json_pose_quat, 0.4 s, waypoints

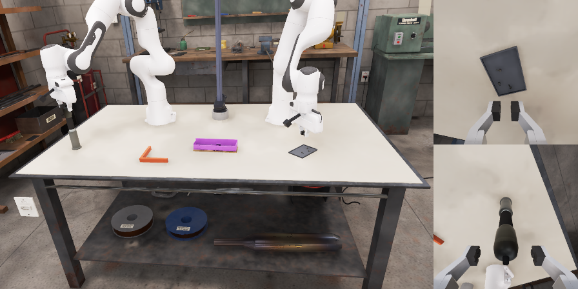R 432 -691 221, 0 0 -100, -56 -83 0, 70. L 446 433 95, 0 0 -100, -87 -50 0, 14. Camera 1770 240 674, -89 -14 -43, -13 99 -5
{"right": {"position": [0.432, -0.691, 0.221], "rotation": [0.001, -0.957, 0.291, 0.001], "gripper": 0.070}, "left": {"position": [0.446, 0.433, 0.095], "rotation": [0.000, -0.866, 0.500, 0.003], "gripper": 0.014}}

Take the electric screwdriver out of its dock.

{"right": {"position": [0.432, -0.691, 0.199], "rotation": [0.000, -0.957, 0.291, 0.000]}}
